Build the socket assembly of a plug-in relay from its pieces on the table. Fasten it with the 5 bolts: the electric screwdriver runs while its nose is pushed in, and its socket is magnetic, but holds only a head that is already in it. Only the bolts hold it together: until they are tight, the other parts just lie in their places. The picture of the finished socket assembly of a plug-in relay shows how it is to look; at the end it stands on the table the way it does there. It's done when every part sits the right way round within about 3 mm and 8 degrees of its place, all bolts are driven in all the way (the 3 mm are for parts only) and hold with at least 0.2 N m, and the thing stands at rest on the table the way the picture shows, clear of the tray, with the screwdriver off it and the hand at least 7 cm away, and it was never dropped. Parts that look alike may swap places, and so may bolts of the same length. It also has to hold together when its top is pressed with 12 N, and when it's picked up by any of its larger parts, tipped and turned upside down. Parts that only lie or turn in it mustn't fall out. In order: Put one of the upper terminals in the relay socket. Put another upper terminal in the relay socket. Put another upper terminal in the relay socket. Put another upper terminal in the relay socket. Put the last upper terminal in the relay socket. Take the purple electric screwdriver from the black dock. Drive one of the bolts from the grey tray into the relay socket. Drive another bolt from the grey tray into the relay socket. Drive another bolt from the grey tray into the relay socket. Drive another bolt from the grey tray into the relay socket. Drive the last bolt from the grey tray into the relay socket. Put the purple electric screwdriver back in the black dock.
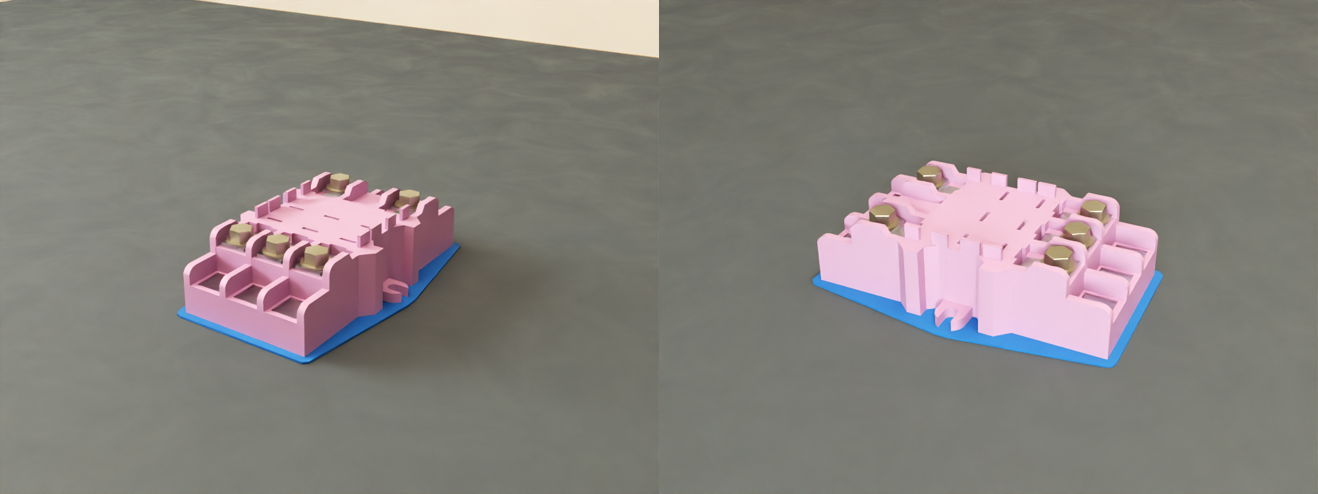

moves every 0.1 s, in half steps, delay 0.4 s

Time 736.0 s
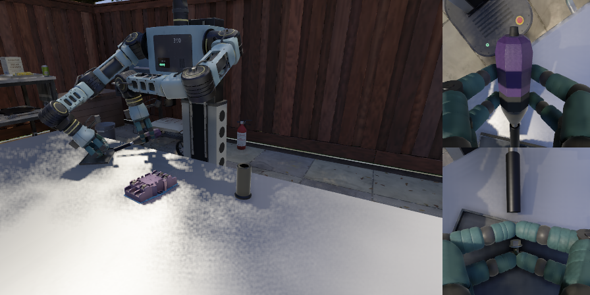C520 R394592478561574528544499410000t519493608i519506608m481507607r481493607e360536538 L428580494519598510542501409027t519520630i519476631m481477631r481520630e485524454

L477498493502498496500
L480498492501498498500
L484500492
L486500493t501476489
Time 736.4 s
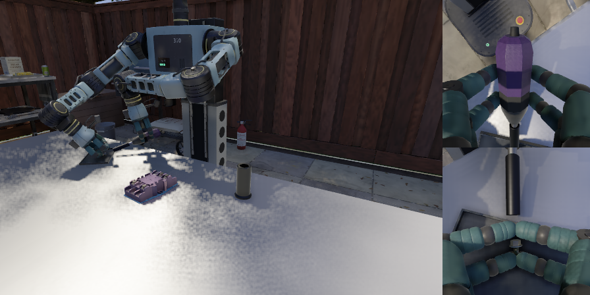C520 R394592478561574528544499410000t519493608i519506608m481507607r481493607e360536538 L427580494520597511543501410027t518520630i519477631m481477631r481520630e484524454

L488502494500500500500
L488502494
L489502495
L491500495
